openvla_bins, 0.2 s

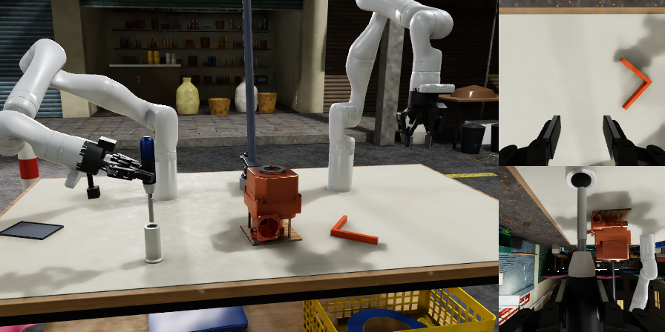R -253 18 1051, 93 30 23, -15 -25 96, 32. L 471 -69 1216, -1 97 25, -99 3 -15, 50. Camera 513, 0 -97 -25

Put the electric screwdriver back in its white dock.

129 130 129 128 128 128 0 128 128 128 128 128 128 150
